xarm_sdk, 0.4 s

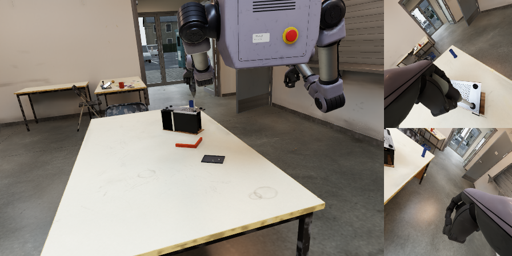R 482 -330 312, 0 0 -100, 100 0 0, 0, tips 16 41 108, 21 51 108, 5 44 69, -11 41 61, -27 38 56. L 728 196 312, 3 3 -100, -99 -11 -3, 24, tips 15 -21 124, 22 -62 125, 5 -58 125, -12 -43 56, -28 -40 51. Base. Camera -836 296 591, 94 -5 -33, -7 -99 -7
right.set_servo_cartesian([482.1, -330.3, 312.3, 179.9, 0.0, 90.1])
right.set_gripper_position(0)
right.move_thumb(16.2, 41.1, 107.6)
right.move_index(21.2, 50.7, 108.2)
right.move_middle(5.0, 44.1, 68.7)
right.move_ring(-11.5, 41.0, 60.9)
right.move_little(-27.3, 38.3, 55.7)
left.set_servo_cartesian([727.6, 195.7, 312.3, -178.4, 1.5, -83.5])
left.set_gripper_position(214)
left.move_thumb(14.9, -20.8, 124.0)
left.move_index(21.8, -61.7, 125.1)
left.move_middle(5.0, -58.3, 125.3)
left.move_ring(-11.8, -42.9, 55.6)
left.move_little(-27.8, -40.2, 51.2)
base.move(0.0, 0.0, 0.0)

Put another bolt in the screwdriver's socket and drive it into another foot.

right.set_servo_cartesian([482.0, -330.4, 312.3, 179.8, 0.1, 90.1])
right.move_thumb(16.7, 41.9, 107.2)
right.move_index(21.2, 49.6, 107.8)
right.move_middle(5.0, 44.1, 67.9)
right.move_ring(-11.6, 40.9, 60.6)
right.move_little(-27.3, 38.2, 55.8)
left.set_servo_cartesian([727.7, 195.3, 306.7, -178.4, 1.3, -83.5])
left.set_gripper_position(85)
left.move_thumb(21.2, -61.8, 108.0)
left.move_index(19.7, -39.3, 115.1)
left.move_middle(5.0, -44.3, 118.3)
left.move_ring(-11.7, -42.9, 55.5)
left.move_little(-27.4, -39.8, 51.4)
base.move(0.0, 0.1, 0.0)
